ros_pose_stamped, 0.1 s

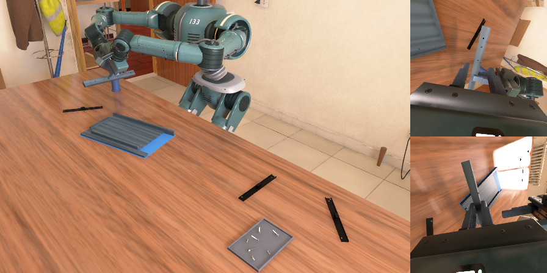R 444 -76 170, 1 71 -71, 0 71 71, 12. L 502 -22 212, 0 -71 -70, 0 -70 71, 42. Base. Camera 1096 1151 647, -60 -62 -50, -73 69 2
right_pose: {position: {x: 0.4437, y: -0.0758, z: 0.1702}, orientation: {x: 0.003, y: 0.924, z: 0.382, w: 0.005}}
right_gripper: {position: 0.0124}
left_pose: {position: {x: 0.5016, y: -0.0225, z: 0.2120}, orientation: {x: 0.923, y: 0.003, z: 0.001, w: 0.384}}
left_gripper: {position: 0.0420}
base: {forward: 0.0000, left: 0.0000, turn_left: 0.000}

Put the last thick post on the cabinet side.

right_pose: {position: {x: 0.4437, y: -0.0758, z: 0.1703}, orientation: {x: 0.003, y: 0.924, z: 0.382, w: 0.005}}
right_gripper: {position: 0.0000}
left_pose: {position: {x: 0.5008, y: -0.0321, z: 0.2006}, orientation: {x: 0.923, y: 0.000, z: 0.002, w: 0.386}}
